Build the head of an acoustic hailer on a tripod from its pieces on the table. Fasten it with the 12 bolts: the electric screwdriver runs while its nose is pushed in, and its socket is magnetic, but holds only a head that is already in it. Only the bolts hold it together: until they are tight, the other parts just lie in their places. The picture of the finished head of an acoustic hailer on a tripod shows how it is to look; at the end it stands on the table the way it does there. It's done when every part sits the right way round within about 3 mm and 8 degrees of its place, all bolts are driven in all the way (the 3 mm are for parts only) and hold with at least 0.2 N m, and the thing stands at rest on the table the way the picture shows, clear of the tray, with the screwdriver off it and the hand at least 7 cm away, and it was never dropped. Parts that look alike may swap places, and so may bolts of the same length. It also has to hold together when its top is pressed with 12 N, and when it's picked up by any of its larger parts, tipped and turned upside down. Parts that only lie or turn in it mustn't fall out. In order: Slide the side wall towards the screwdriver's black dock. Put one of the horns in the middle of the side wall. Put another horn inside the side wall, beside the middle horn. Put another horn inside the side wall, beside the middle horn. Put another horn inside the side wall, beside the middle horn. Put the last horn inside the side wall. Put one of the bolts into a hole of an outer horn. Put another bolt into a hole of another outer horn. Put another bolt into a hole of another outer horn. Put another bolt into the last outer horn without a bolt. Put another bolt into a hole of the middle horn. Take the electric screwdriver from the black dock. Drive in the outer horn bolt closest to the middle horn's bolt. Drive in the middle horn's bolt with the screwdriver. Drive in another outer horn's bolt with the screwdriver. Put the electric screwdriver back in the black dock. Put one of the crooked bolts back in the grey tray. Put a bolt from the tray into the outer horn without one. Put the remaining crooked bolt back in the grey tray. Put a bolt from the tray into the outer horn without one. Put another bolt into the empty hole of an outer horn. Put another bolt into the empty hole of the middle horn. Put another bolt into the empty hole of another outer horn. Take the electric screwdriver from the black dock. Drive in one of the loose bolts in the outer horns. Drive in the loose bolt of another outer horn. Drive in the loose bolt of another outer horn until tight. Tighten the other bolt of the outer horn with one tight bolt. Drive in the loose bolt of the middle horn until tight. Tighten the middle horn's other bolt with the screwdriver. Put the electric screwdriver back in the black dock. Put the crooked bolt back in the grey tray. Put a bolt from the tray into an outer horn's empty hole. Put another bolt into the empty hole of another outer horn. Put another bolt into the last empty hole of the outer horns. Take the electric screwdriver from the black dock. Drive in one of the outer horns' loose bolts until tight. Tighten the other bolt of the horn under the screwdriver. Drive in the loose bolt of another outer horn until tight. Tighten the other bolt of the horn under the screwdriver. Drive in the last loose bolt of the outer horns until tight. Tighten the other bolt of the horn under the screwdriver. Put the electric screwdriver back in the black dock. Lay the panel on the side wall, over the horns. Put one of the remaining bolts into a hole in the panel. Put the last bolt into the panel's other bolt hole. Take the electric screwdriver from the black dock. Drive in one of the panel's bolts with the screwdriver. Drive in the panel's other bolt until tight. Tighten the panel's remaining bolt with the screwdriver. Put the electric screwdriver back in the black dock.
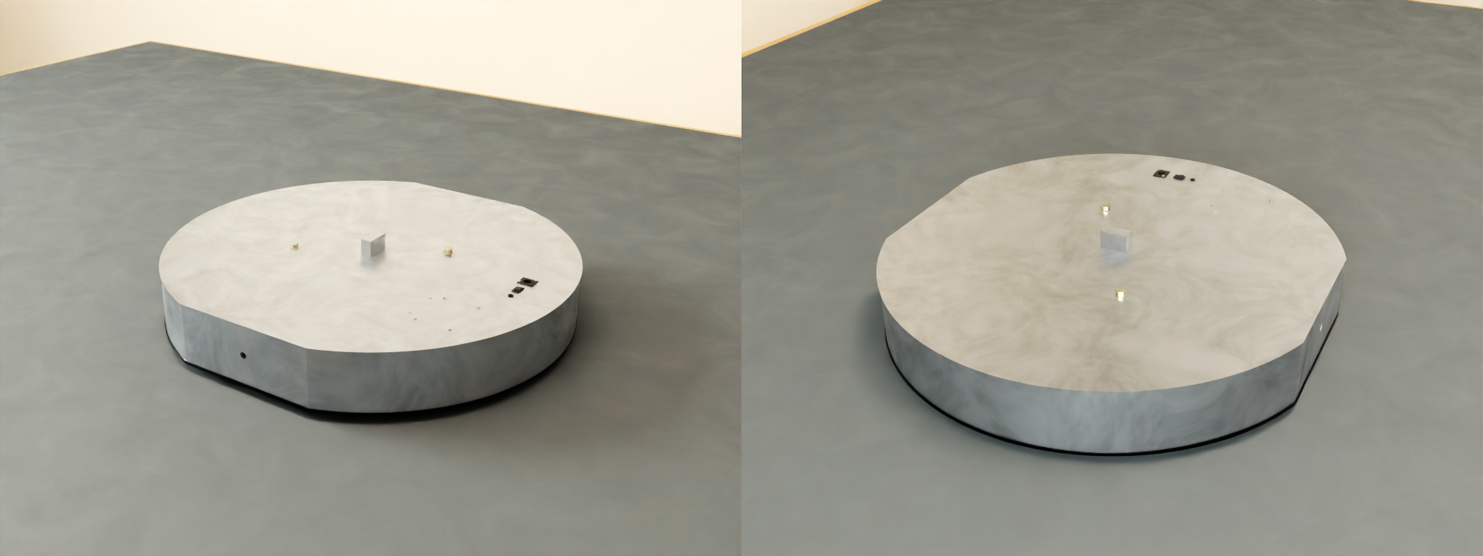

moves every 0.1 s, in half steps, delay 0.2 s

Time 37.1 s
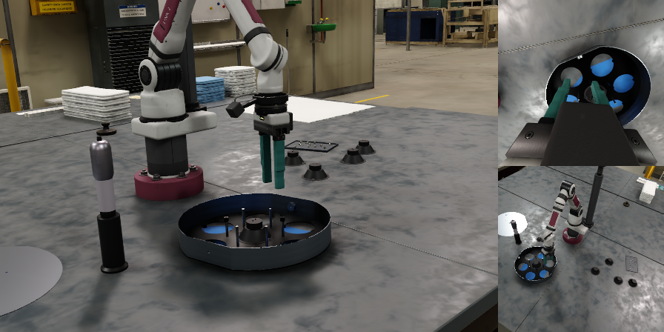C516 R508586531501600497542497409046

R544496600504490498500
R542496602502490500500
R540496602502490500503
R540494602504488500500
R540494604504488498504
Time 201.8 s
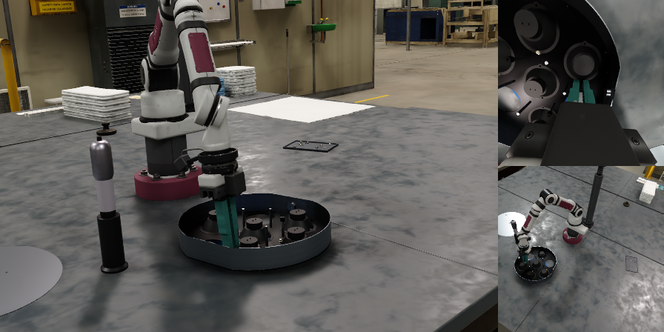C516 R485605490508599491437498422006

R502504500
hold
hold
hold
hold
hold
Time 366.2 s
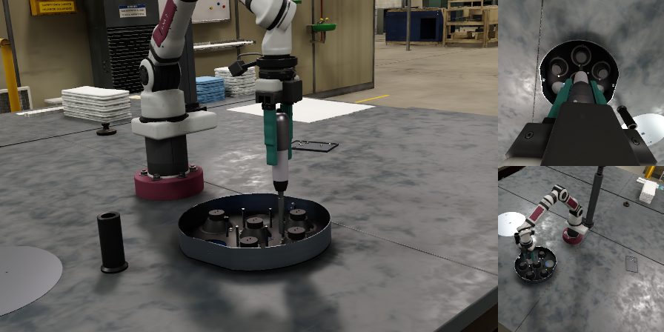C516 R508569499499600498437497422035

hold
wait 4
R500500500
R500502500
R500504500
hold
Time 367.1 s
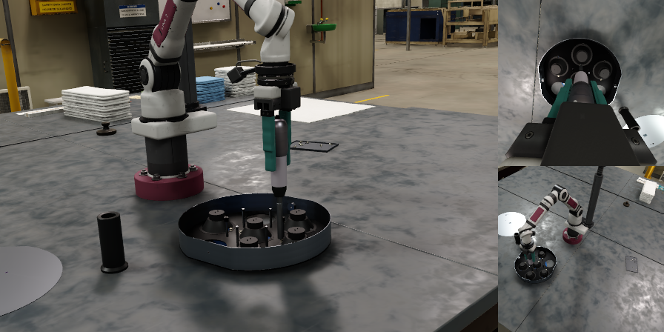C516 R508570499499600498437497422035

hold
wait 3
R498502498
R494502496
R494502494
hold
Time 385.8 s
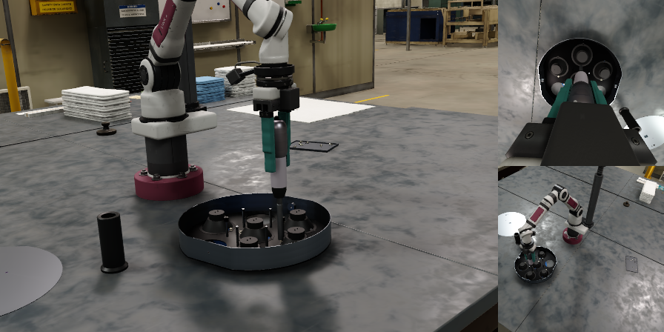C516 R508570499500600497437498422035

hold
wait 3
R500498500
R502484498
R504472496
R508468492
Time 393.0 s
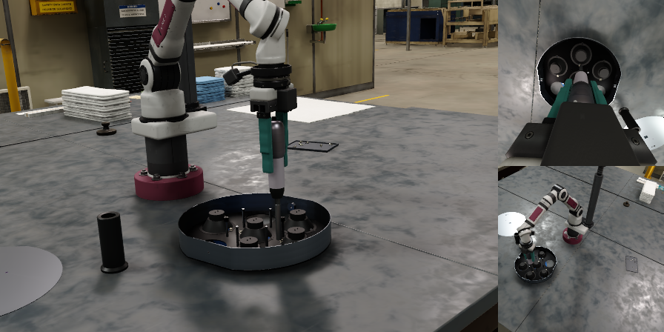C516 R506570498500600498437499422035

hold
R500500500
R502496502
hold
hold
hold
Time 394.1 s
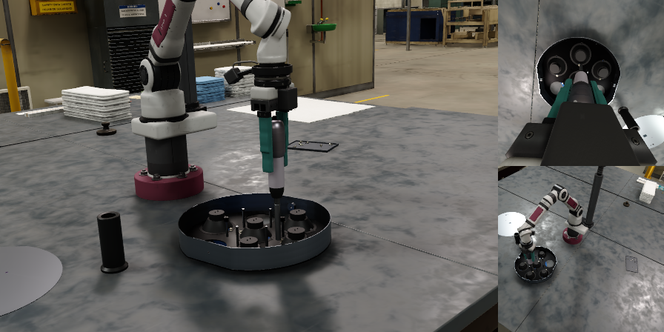C516 R507570498499600498437498422035

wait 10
R504498502
R506498504
R506498504
R504498504
hold
R500498500
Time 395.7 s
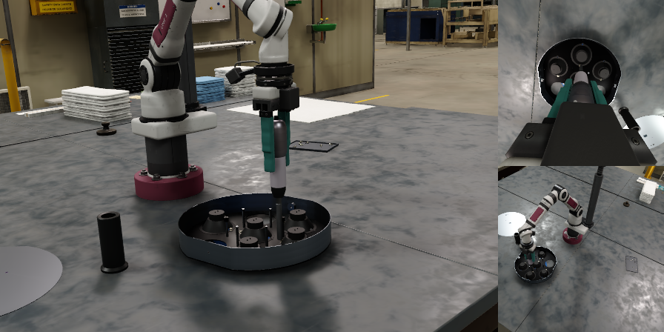C516 R508570499499600497437498422035

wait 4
R500500500
R500502500
hold
hold
hold
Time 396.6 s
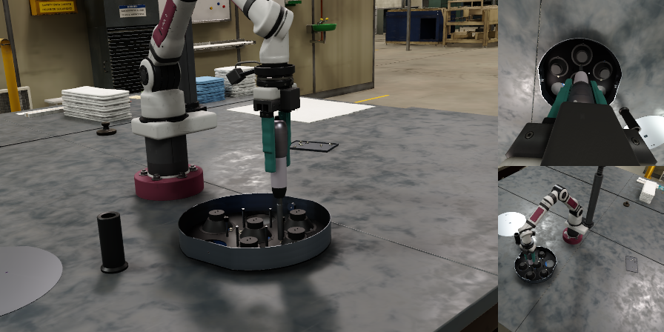C516 R508570499500600498437498422035

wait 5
R500490498
R502476496
R506468494
R510470491
R508480492
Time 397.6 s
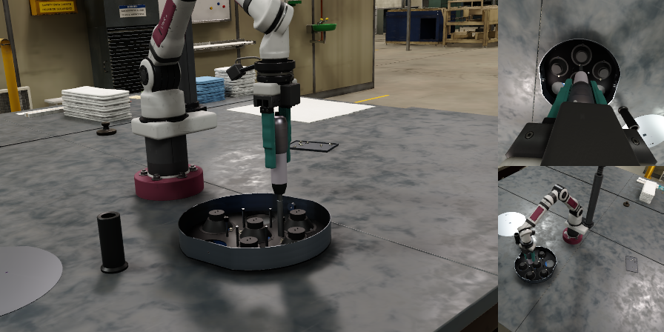C516 R508566498499600498437498422035

hold
hold
hold
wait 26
R498506502
R494522506
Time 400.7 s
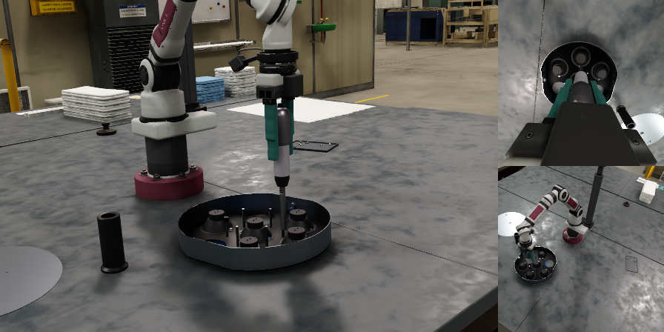C516 R509564497499600498437498422035

R491532511
R490522509
R494508504
hold
hold
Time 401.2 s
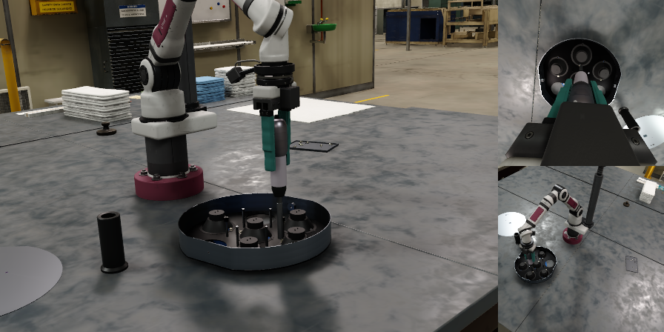C516 R507569499500600497437498422035

hold
hold
hold
hold
R502500500
R502504500
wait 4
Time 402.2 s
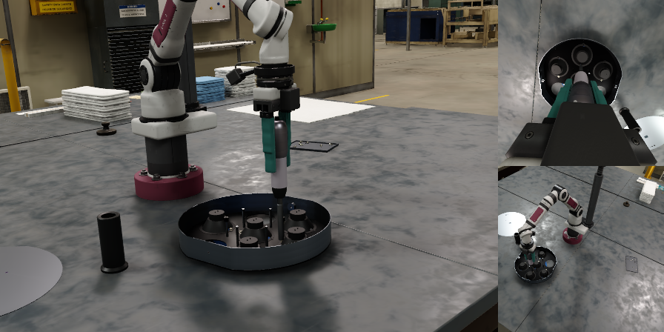C516 R508570499500600498437498422035

hold
R498500500
R494500498
R492500496
hold
R498502498
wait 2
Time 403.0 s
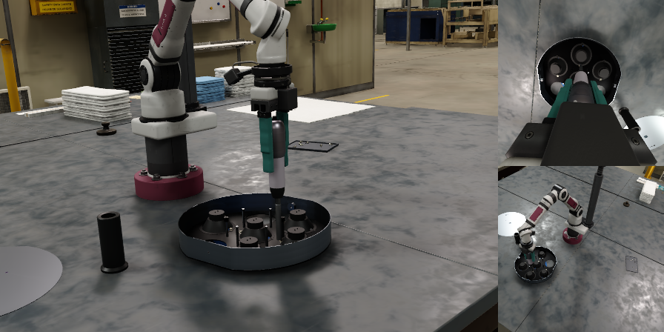C516 R507570498500600498437498422035

hold
hold
R498502498
R496502496
hold
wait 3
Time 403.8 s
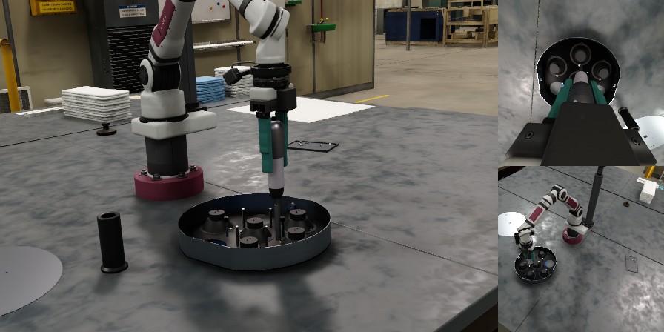C516 R506570498500600498437498422035

hold
R500500500
R502498502
R502496502
R502496502
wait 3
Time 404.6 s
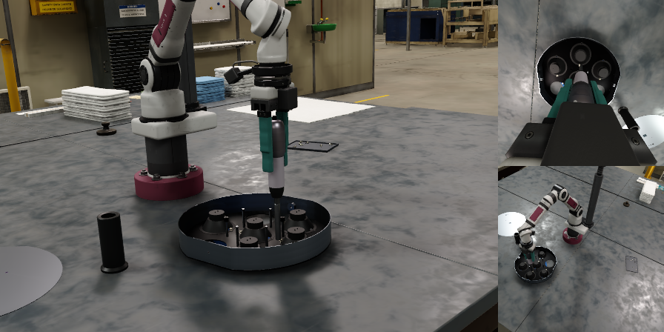C516 R507569498499600498437498422035

hold
hold
hold
hold
hold
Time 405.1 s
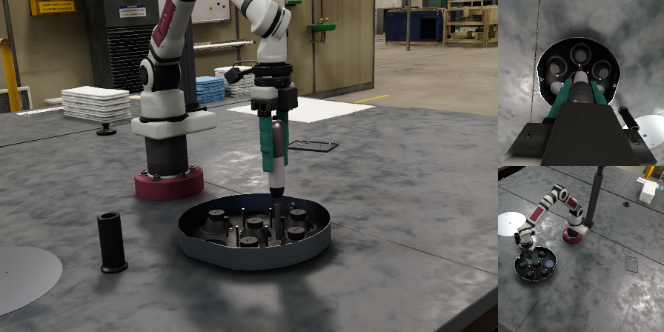C516 R507569498499600498437498422035

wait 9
R502498502
R506498504
R506498504
hold
hold
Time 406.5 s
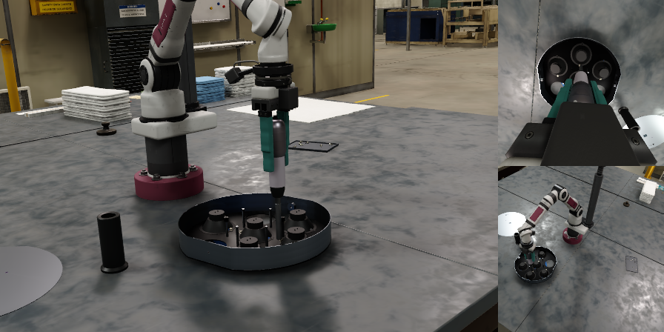C516 R507569499499600497437498422035

hold
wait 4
R498498500500500498500
R496498498502500496500
hold
hold
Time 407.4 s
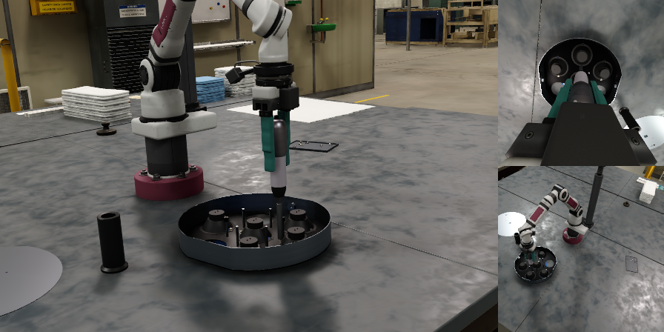C516 R507569499501600498437499422035

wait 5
R500500500
R500502500
R500502500
hold
hold
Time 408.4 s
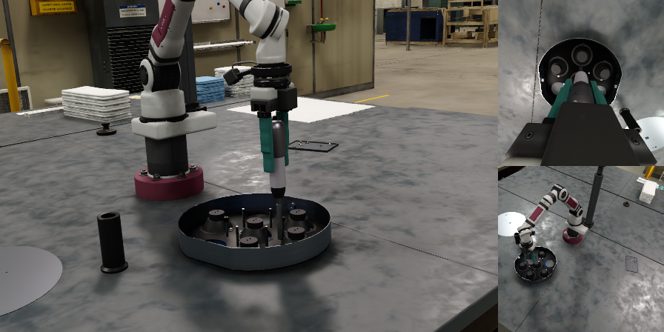C516 R507570498501600498437500422035

hold
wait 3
R500500500
R500504500
R500508500
hold
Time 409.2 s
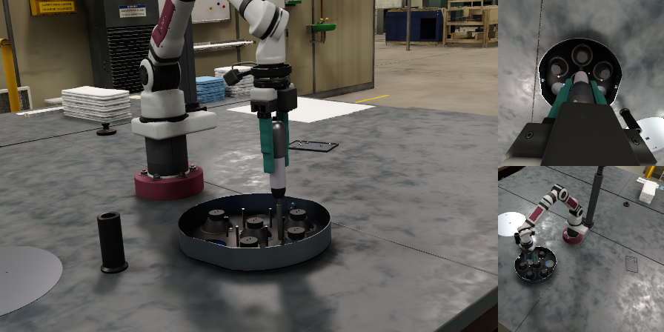C516 R507570499502600499437500422035

hold
R498504500
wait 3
R496502498
hold
R496502498
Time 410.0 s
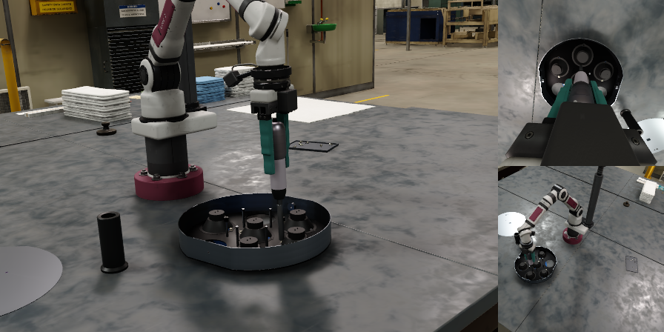C516 R507570499502600499437501422035

hold
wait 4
R498496498
R500486498
R504476498498500504500
R510470495
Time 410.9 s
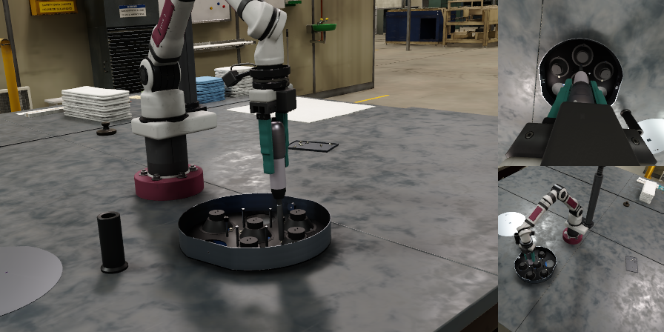C516 R507570498502600499437500422035

R512474493500500502500
R514480495500500502500
R510488497
hold
hold
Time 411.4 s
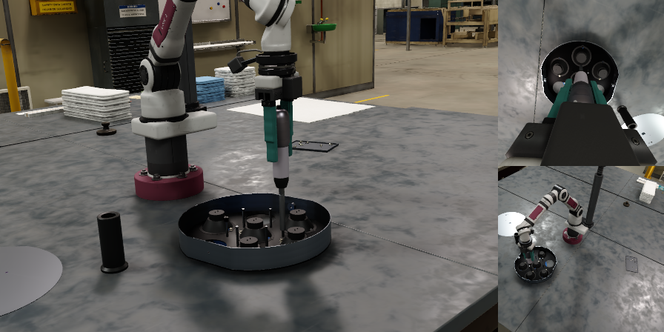C516 R509564497499600498437498422035

hold
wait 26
R496506500
R488522503
R484532505
R488524505
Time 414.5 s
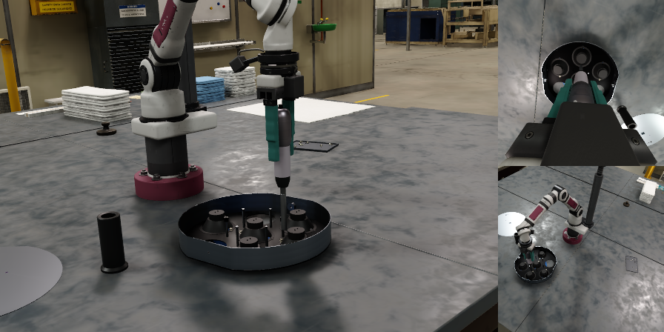C516 R509566497500600498437498422035

hold
hold
hold
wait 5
R500502502
R500504502
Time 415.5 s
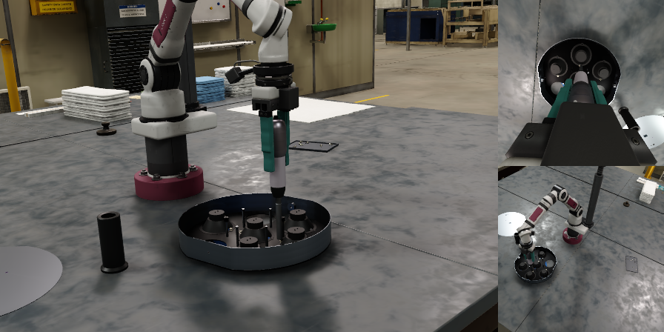C516 R507569498499600498437498422035

R500504500
hold
hold
R498502500
hold
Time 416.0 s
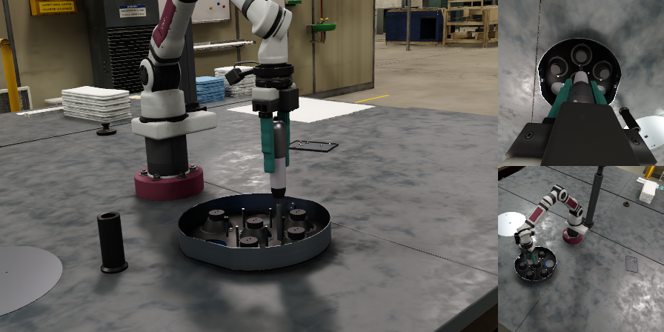C516 R507570498500600499437499422035

hold
R498502498
R496502498
hold
hold
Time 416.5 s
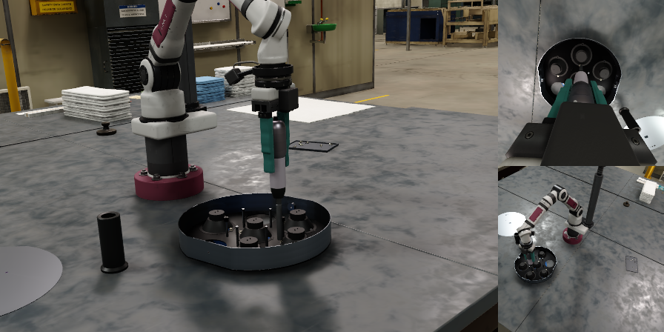C516 R507570498500600499437499422035

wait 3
R498502498
R496502498
R496502496
hold
R498502498
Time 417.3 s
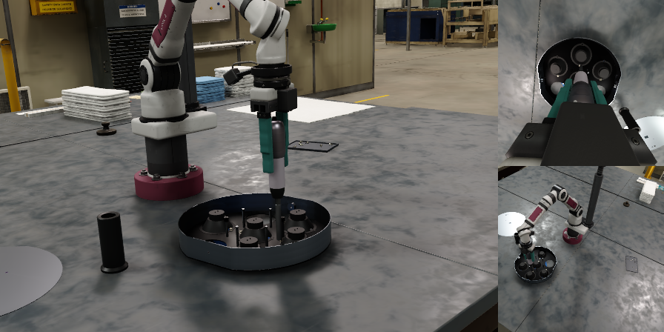C516 R507570498500600499437499422035

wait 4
R500500502
R502498502
R502496502
hold
hold
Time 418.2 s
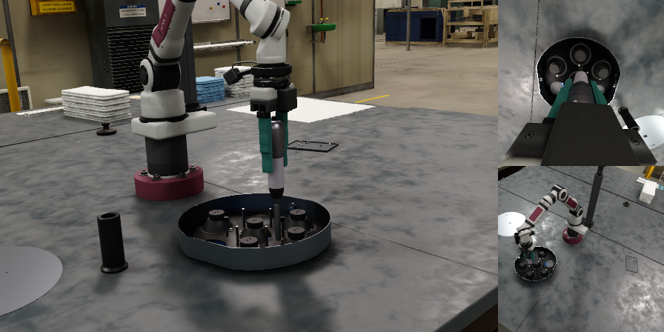C516 R507570498499600498437498422035

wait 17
R502498502
R506498504
R506498504
hold
R502500502
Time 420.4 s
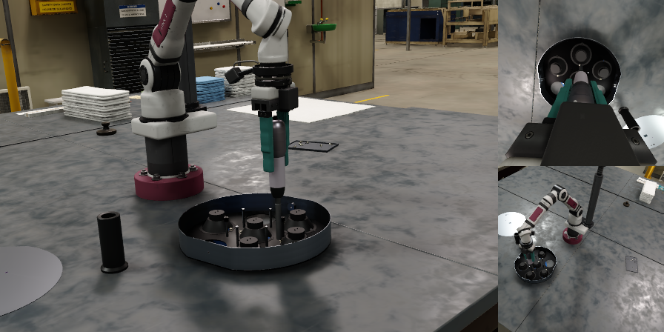C516 R507569498499600498437498422035

hold
R500498500
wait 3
R500500500
R500502500
hold
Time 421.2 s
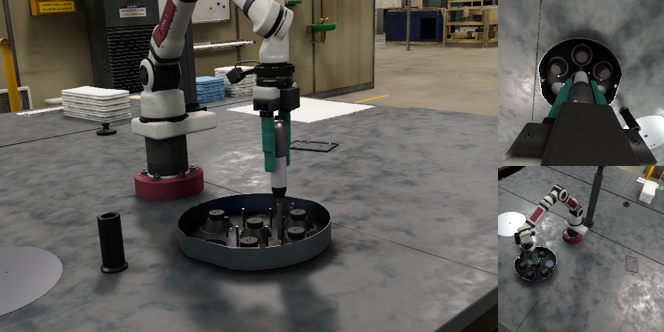C516 R508570498499600498437498422035

hold
hold
hold
hold
R500500500
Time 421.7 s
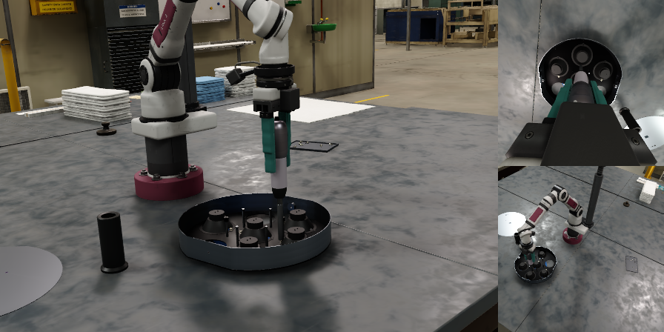C516 R508570498500600498437499422035

hold
hold
R500504500
R500508500
hold
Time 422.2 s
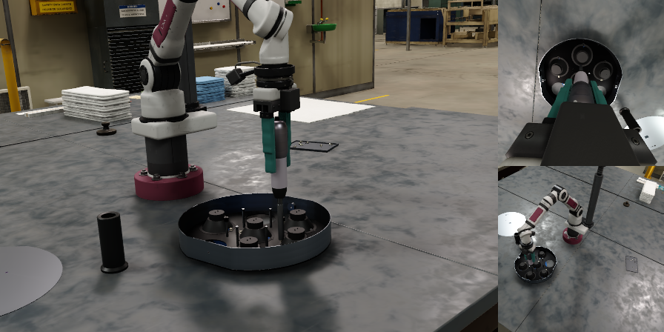C516 R508570498500600499437499422035

hold
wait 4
R496502498
hold
R496502498
hold
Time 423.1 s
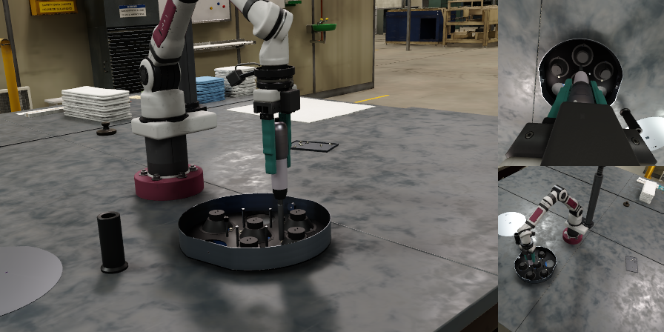C516 R508570498501600499437500422035

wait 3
R498498498
R502482498
R506468496
R512464493
R512472491
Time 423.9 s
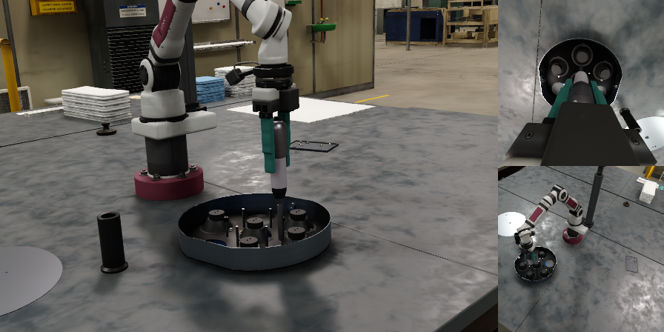C516 R508568498499600498437498422035

R508484494
R504494498498498500500
R500498500
R500498500500500500500
hold
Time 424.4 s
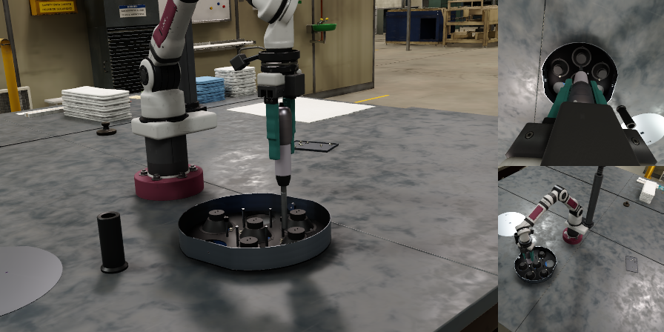C516 R510564497499600498438498422035

hold
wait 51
R500502504
R499516512
R499530522
R499528522
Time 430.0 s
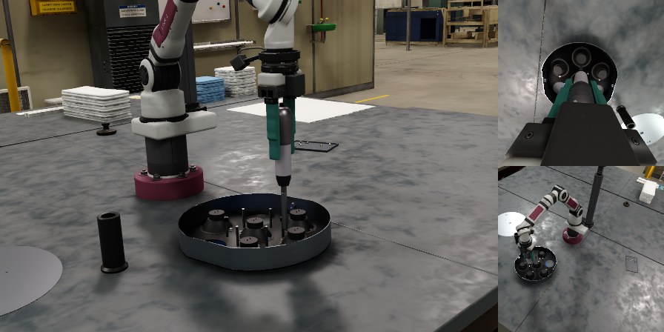C516 R510564497499600498437498422035

R499514512
hold
hold
hold
hold
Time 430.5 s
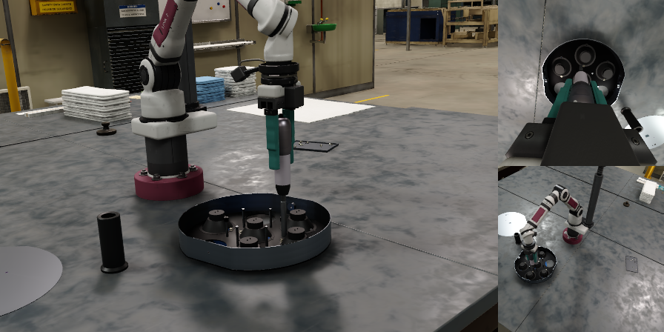C516 R510569501499600498437498422035

hold
hold
R500502500
R500508500
R500508500
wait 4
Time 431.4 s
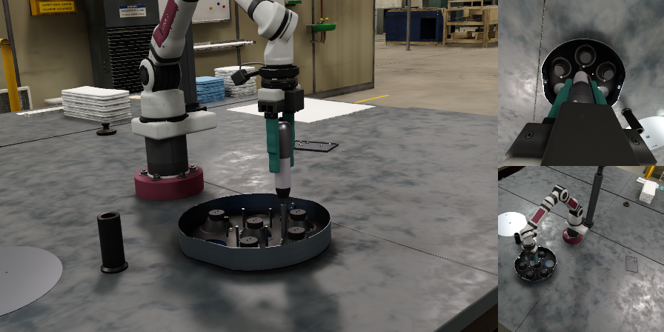C516 R510571501499600498437498422035

hold
R500498498
R498498496
R496498496
hold
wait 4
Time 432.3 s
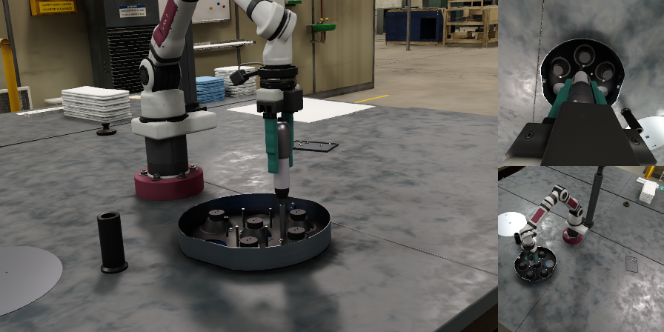C516 R509571500499600498437498422035

R502494500
R502490502
R502490502
hold
hold
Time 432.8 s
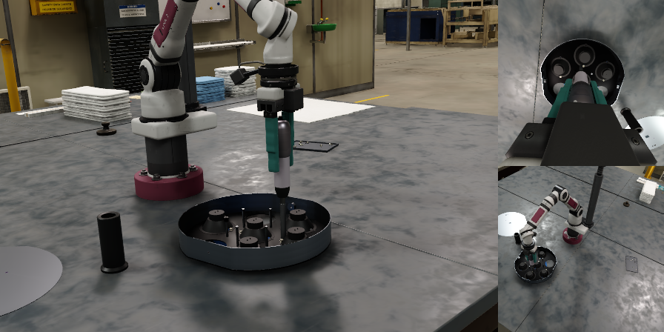C516 R509570500499600498437498422035

hold
hold
hold
R500490498
R500474496
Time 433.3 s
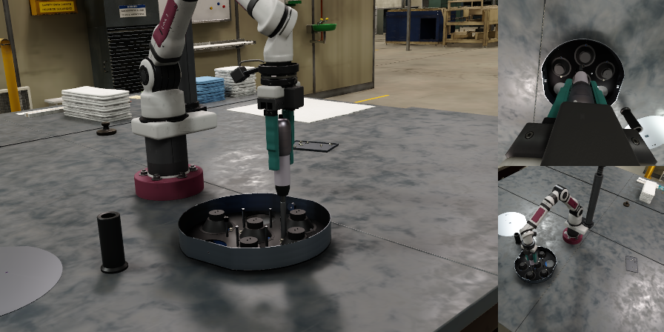C516 R509569500499600498437498422035

R499468488
R497474482
R497486482
hold
hold
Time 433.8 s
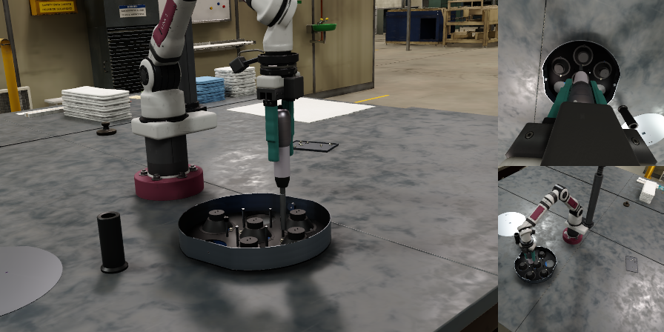C516 R509564498499600498437498422035

hold
hold
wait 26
R496510502
R492526508
R491532511
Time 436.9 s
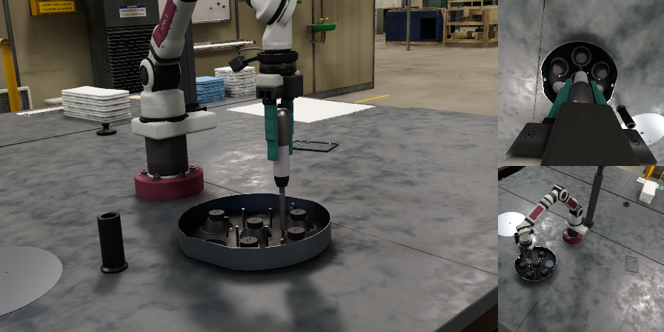C516 R509564497499600498437498422035

R492518506
hold
hold
hold
hold
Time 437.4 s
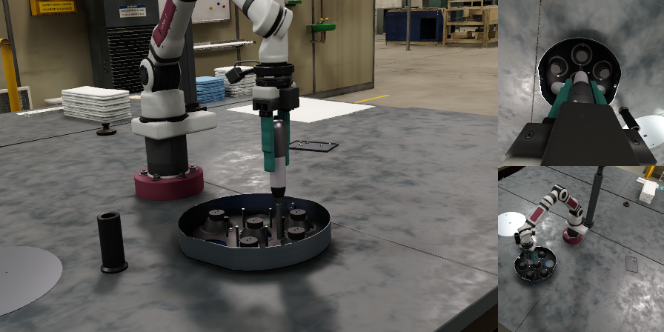C516 R507569499499600498437498422035

hold
hold
R500500500
R500504500
R500504500
R500502500
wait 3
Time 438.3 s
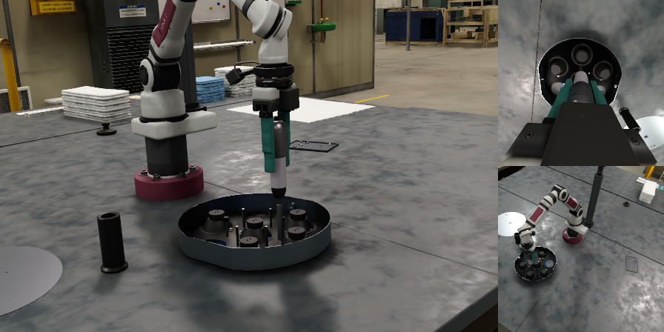C516 R508570499500600498437498422035

hold
R496502500
R494502500
hold
hold
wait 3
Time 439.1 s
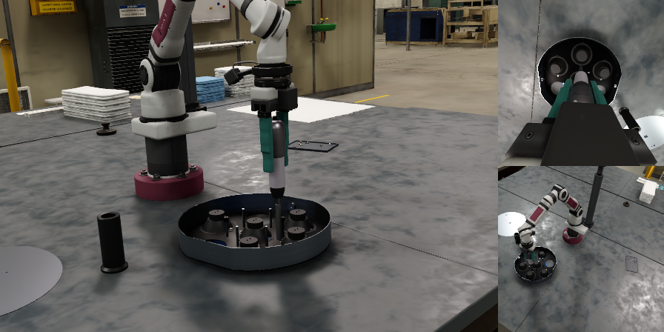C516 R507570499500600498437498422035

hold
R498502500
R496502500
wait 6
R496502500
hold
hold
hold
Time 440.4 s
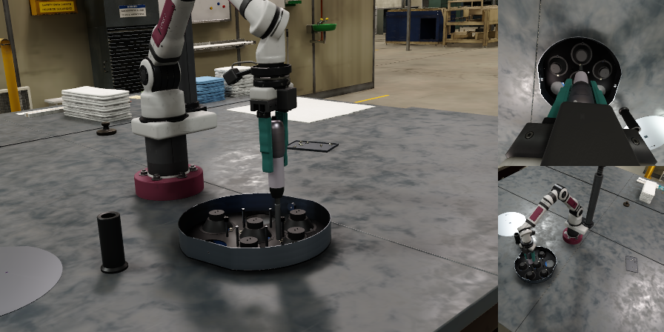C516 R506570499500600498437499422035

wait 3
R500500500
R502498500
hold
R502496500
hold
hold
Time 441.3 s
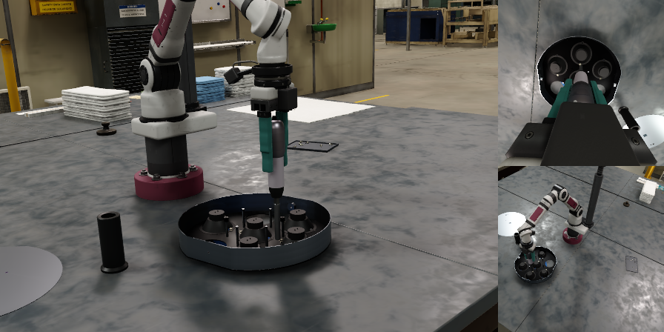C516 R507569499499600498437498422035

hold
hold
hold
hold
hold
